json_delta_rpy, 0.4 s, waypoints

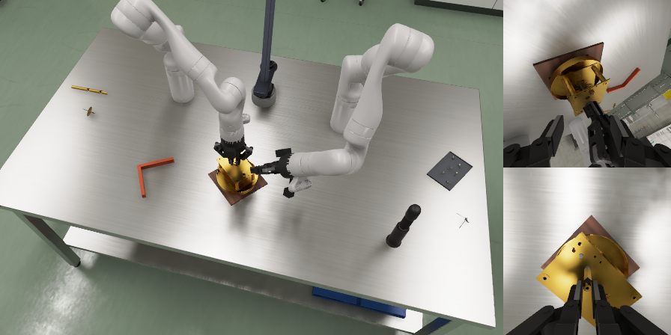R 399 -7 113, -1 0 -100, -7 100 0, 12. L 432 99 148, -18 -75 -64, 67 -57 47, 60. Camera 1139 258 1235, -54 -15 -83, -25 97 -1

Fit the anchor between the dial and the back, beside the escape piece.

{"right": {"position": {"x": -0.1, "y": 0.0, "z": 4.5}, "rotation": {"roll": 0.1, "pitch": -0.1, "yaw": -0.5}, "grip": 0.24}, "left": {"position": {"x": -1.5, "y": 40.6, "z": 36.9}, "rotation": {"roll": 5.2, "pitch": 4.9, "yaw": 6.0}, "grip": 0.56}}
